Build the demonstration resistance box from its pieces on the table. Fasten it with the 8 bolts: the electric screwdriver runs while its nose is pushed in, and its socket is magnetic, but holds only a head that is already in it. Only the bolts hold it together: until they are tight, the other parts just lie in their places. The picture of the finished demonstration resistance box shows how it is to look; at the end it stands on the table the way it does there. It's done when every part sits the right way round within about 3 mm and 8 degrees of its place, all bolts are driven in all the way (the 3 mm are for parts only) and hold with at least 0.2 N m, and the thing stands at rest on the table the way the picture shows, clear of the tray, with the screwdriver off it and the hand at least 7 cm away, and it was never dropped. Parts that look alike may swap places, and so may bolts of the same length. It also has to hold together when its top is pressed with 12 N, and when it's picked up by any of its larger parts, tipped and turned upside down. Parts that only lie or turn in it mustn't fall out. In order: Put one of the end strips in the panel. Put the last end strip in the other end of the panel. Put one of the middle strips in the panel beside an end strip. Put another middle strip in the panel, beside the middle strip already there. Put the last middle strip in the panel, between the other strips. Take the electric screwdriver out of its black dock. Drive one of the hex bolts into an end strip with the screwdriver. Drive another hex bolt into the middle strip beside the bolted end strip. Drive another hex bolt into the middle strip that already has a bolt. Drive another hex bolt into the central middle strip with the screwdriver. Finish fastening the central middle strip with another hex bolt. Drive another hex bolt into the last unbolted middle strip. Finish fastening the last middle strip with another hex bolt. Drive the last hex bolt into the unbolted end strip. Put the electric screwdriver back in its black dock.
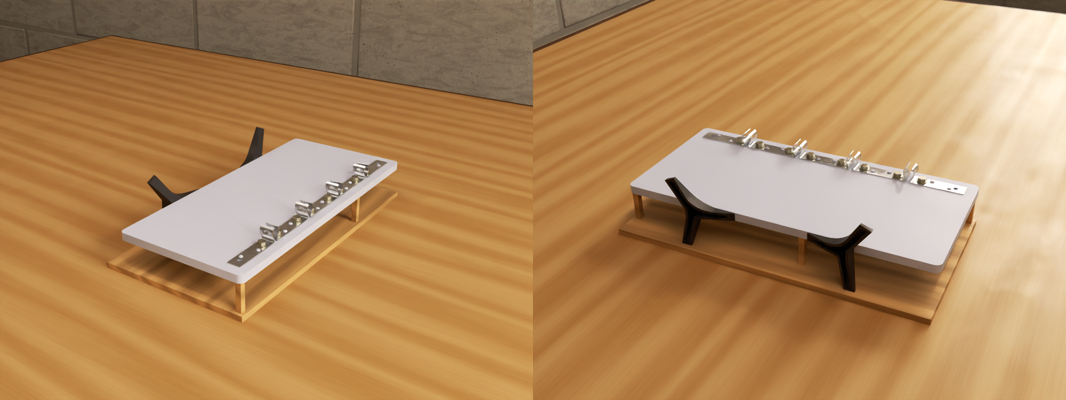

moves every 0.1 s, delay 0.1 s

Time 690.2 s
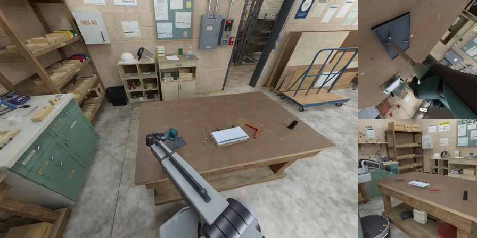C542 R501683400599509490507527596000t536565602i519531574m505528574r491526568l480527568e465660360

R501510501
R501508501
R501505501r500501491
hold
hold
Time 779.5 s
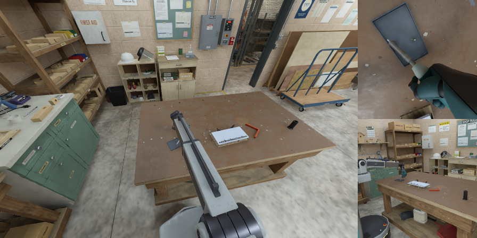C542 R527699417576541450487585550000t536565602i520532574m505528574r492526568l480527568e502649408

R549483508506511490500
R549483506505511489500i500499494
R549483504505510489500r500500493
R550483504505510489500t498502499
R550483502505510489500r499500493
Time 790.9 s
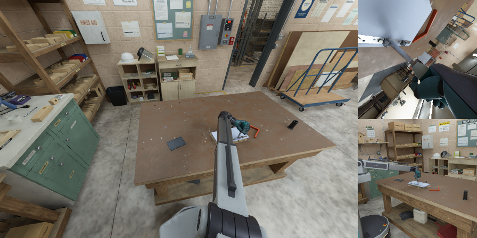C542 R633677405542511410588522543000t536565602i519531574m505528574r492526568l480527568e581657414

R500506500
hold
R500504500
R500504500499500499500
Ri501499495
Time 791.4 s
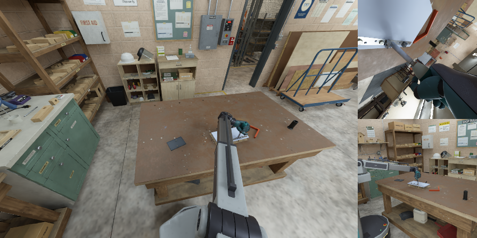C542 R633678405542512410588521543000t536565602i519531574m505528574r491526568l480527568e582658414

hold
R500503501
Rr501500494
hold
hold
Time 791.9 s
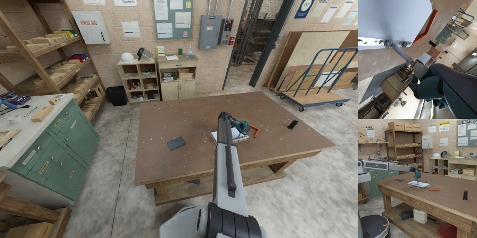C542 R633678405542512410588521543000t536565602i519531574m505528574r492526568l480527568e582658414

R500503501
hold
hold
R500503501
hold
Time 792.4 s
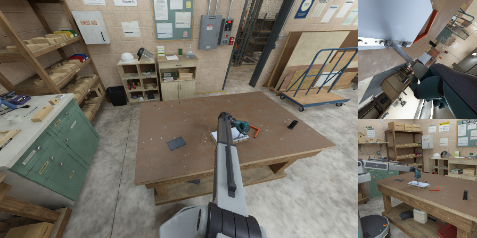C542 R633679405542512410588521543000t536565602i519531574m505528574r492526568l480527568e582658414

hold
R500503501
hold
R499504501
Ri501500495
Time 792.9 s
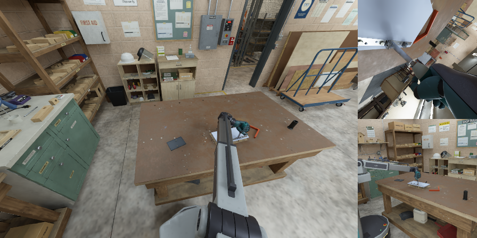C542 R633679405542512410588521543000t536565602i519531574m505528574r492526568l480527568e581658414

R500503501
hold
Rr500500493
hold
hold
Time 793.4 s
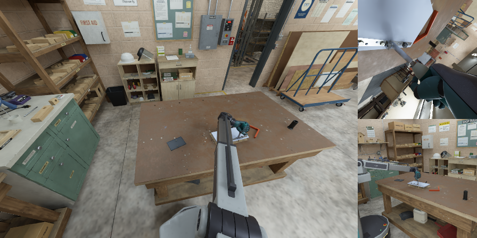C542 R633679405542512410588521544000t536565602i519532574m505528574r492526568l480527568e581658414

hold
hold
hold
Ri501499495
hold
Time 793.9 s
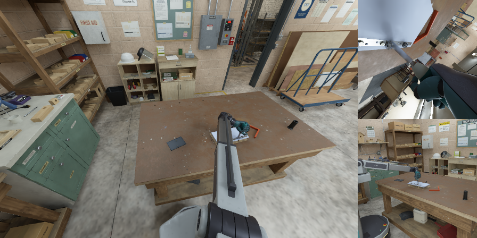C542 R633679405542512410588521543000t536565602i519532574m505528574r492526568l480527568e581658414

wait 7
Ri502498494
R500501501
R499489501l503501485
R499477501
R499475501
R500482501i501499494
R500491501t498503498
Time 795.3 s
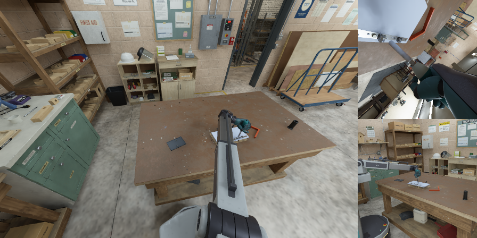C542 R633671405542511410588521543000t536565602i520531574m505528574r492526568l480528568e581651414

hold
hold
hold
Rt498503499i500499494
hold
hold
hold
Rr499499493
hold
hold
Ri501499495l502500485
Rt498502499
hold
Rr500500494
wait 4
Rr501500494
hold
Rr500501494
Rl503501485
hold
hold
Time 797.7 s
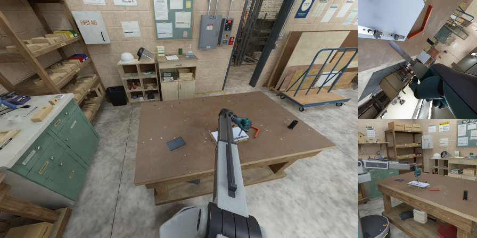C542 R633670405542510410588521543000t536565602i519531573m505528574r492526568l480527568e581651414

hold
hold
hold
Rl502500485
hold
Rr500500493
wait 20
Ri502499495
hold
hold
Ri501499495
hold
hold
hold
hold
hold
Rl503501485
hold
hold
Ri500499495
hold
Rt498502499
Rr499499493l502500485
hold
hold
hold
hold
Ri501499495
R499499500r500500494
R495498501503500501500
R490497503506499502500
R480498506512499504500
R469499508518499505500
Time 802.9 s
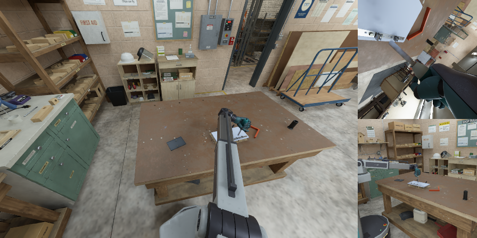C542 R630669406542516411587520545000t536565602i519532574m505528574r491526568l480527568e577647413

R461502509522499507500r501500494
R455506510524500508500
R453510510524501509500
R453511510523502510500
R453513509522504511500
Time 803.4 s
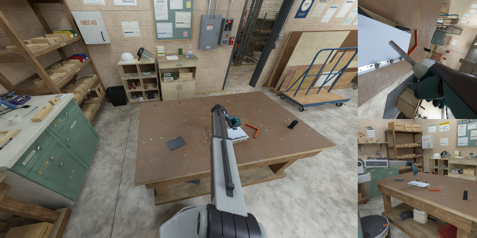C542 R607674411538555426585512552000t536565602i519532574m505528574r492526568l480527568e560637407

R452515507521505511500r500501494
R452516506520506511500
R453516505518507511500
R454516504517508512500
R454517504516508513500r499500493
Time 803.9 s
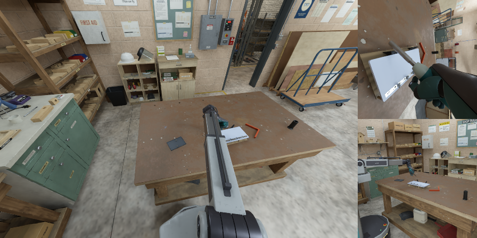C542 R581683415518583448587511547000t536565602i519532574m505528574r492526568l480527568e546635399

R454518503516509513500
R454518502515509513500
R454517500514510513500
R454516499513511514500
R453514498512512514500
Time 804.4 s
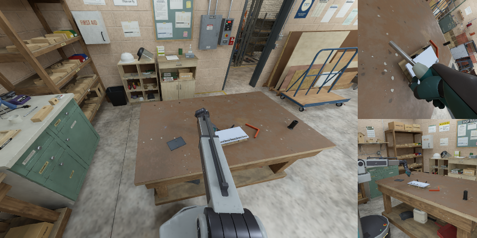C542 R555693416491595472591520536000t536565602i519532574m505528574r491526568l480527568e535637391

R452511497511513515500
R452507496510513516500
R453504495510514516500r500500493l503501485
R452502493509515516500
R451501491507516517500
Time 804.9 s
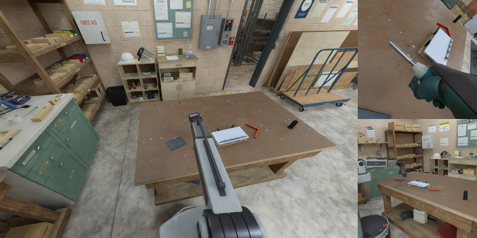C542 R528698414461592496590539519000t536565602i519532574m505528574r491526568l480528568e524638382

R450500490506516518500
R451501489505517519500
R452502487503518520500
R452502486502519520500r501500494
R453501485500519520500l502500485
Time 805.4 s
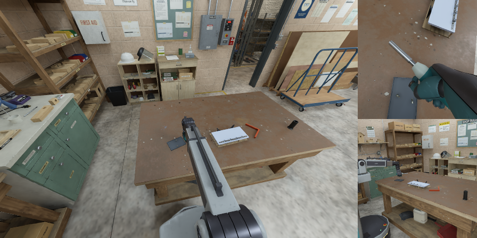C542 R497698408434571523572569494000t536565602i519532574m505528574r492526568l480528568e514640370

R455501484499519520500
R457502483497520520500
R458502483495520521500i502499495
R461501481494519520500
R464502480493519520500t498502498
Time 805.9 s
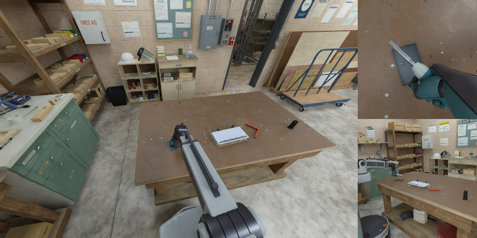C542 R473698399425548547536588469000t536565602i519531574m505528574r492526568l480527568e506644359

R470503480492517518500r500500493
R476506482492514515500
R483508487494509511500i501499494
R491511492496505507500r499500494
R497510496498502503500t498501500
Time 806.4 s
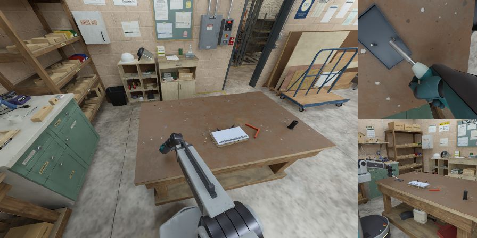C542 R462701392428535559505588454000t536566601i519531574m505528574r492526568l480527568e503651350

R499507499
R500504500
Ri500499494l503501485
R501500501499500499500
hold
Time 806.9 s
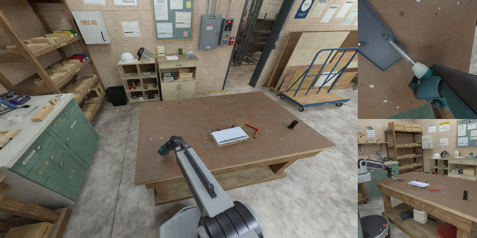C542 R461703391428535559505588453000t536565601i519531573m505528574r491526568l480528568e502652350

Rt499502500
hold
Rr500500494
Rl502500485
hold
hold
Rt498502499
hold
Ri501499495
hold
hold
hold
Rr501500494
hold
hold
Rt498502498
Rr500500494
hold
hold
hold
Rr499500494
Rt498502500
Rl503501485
hold
hold
hold
hold
hold
Rl502500485
Ri502498495
Rr500501494
hold
hold
Rt499502499i501499495
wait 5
Rr501500494
Ri500499494
hold
Rr500500494
Rt498503499
hold
hold
hold
hold
Ri501499495r499500494l503501485
hold
hold
hold
hold
R502500502l502500485
R502502503499501499500
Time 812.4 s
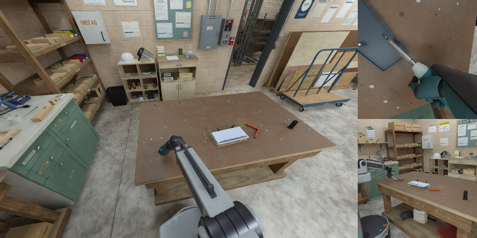C542 R461703391428536559505588453000t536565602i519531573m505528574r491526568l480528568e502652350

R503504505499502499500t497502498
R504505506500502499500r500500494
R505504507
R506502507500501500500
R507501506
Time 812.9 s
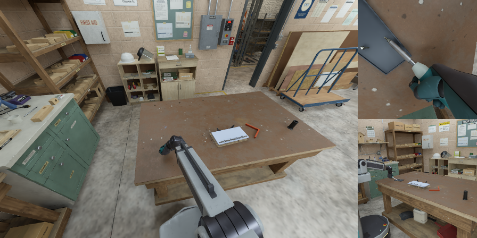C542 R463706394429536561504588453000t536566601i519531573m505528574r491526568l480527568e503654353

R507500506
R508500507t498502500
R509499508
R509499508
R509500508
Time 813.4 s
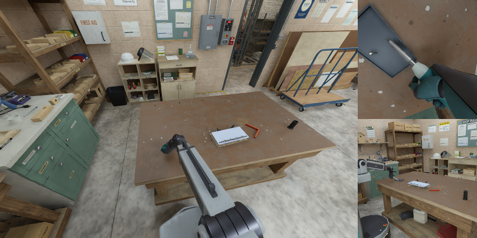C542 R467706398429536561504588453000t536565602i519531573m505528574r491526568l480527568e506654356

R508500508
R508500508500500499500r501500494
R508501507501500498500
R507503506502501496500
R505506505504501494500
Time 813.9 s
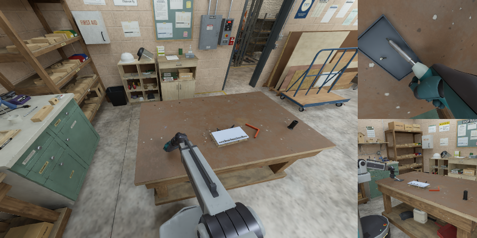C542 R471707402431537562506589454000t536565602i519531573m505528574r492526568l480527568e508655358

R503508503505500493500
R503508502505500493500t499502499
R503508502505500494500r500499494
R503506503504500495500
R504505503503500496500
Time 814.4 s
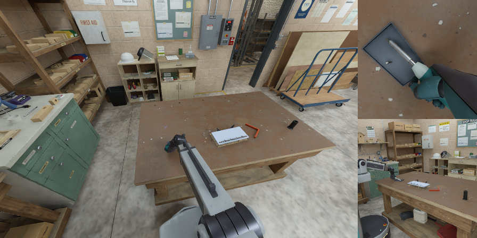C542 R473711403434537565515592463000t536565602i519531573m505528574r492526568l480527568e506658356

R504503503r499500494
R504501503t498502498
R504500504
R503500503
R503499503t498502499
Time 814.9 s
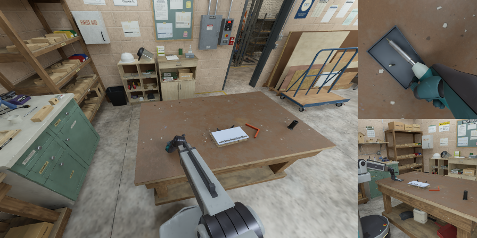C542 R474712405435538566517592464000t536565601i519531573m505528574r491526568l480527568e507659357

hold
R502500502t498502500l503501485
hold
hold
Rr500501494
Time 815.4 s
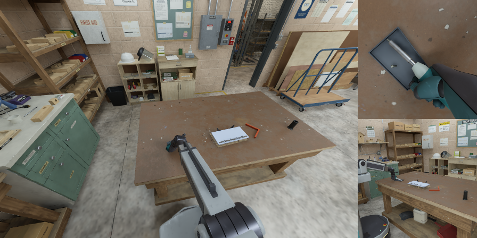C542 R475712405435538566517592464000t536565602i519531573m505528574r491526568l480528568e507659357

hold
hold
hold
Rl502500485
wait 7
Rr501500494
hold
hold
Rr500500494
hold
hold
hold
Rt499503499
hold
hold
Rr499500494
hold
hold
hold
hold
Rr500500494l503501485
hold
hold
Rt498502498
hold
hold
Rl502500485
hold
Rt498502499
hold
hold
hold
Rr501500494
hold
Rt498502500
hold
Rr500500494
hold
R500499501
R499498500
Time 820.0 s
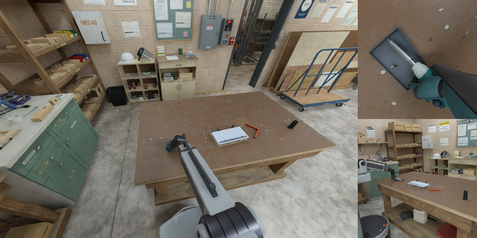C542 R475712405435538566517592464000t536565602i519531573m505528574r492526568l480527568e507659357

R498496498499500501500
R497491497497500502500r499500494
R496485496496500504500
R495479495495500505500
R495480496495500504500
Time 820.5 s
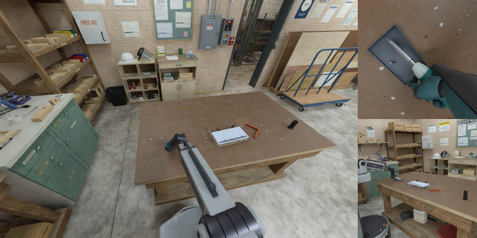C542 R472705403433537564511590459000t536565602i519531573m505528574r491526568l480527568e507654357

R496484498497500503500t498503498
R498490499498499502500
hold
hold
R501500501500500500500
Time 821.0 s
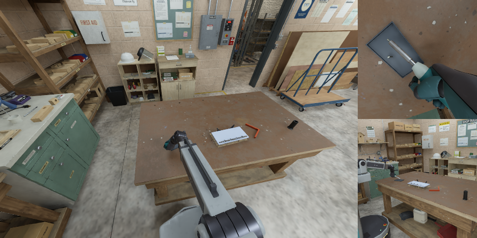C542 R471701402431537563509590457000t536565602i519531573m505528574r491526568l480527568e507650358

Rr500500494
hold
Rt498502499
hold
hold
hold
Ri501499496r501500494
hold
Rl503501485
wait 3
Rr500499495
hold
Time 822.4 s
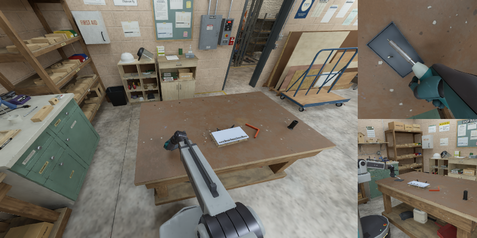C542 R471701402431537563509590457000t536565602i519531574m505528574r492526568l480528568e508650357

Rr499500494
Ri501499495l502500486
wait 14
Rr500501495
hold
hold
hold
Rt498501499
hold
hold
hold
Rr501500494
hold
hold
Rt498502500r500500494
hold
hold
hold
hold
hold
Rr499500494
R502499502499501500500
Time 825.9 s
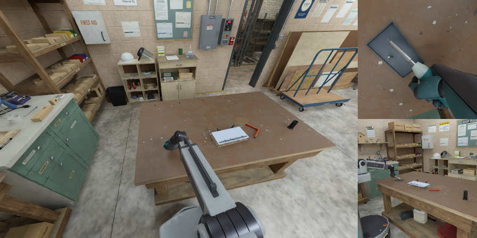C542 R471701402431537563509590457000t536565602i519531574m505528574r492526568l480528568e508650357

R506497505498502501500
R512495510498504502500
R520492517496506504500
R528488523494509506500
R535486527493511507500
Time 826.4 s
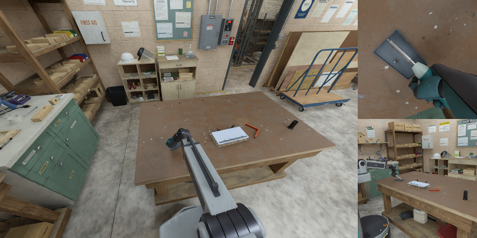C542 R481697411436536568497587450000t536565602i519531574m505528574r491526568l480528568e515648364

R539485528493512508500t499503498
R542486528493512509500r500500494
R543486528494511509500
R544486526495511509500
R545487524495511509500
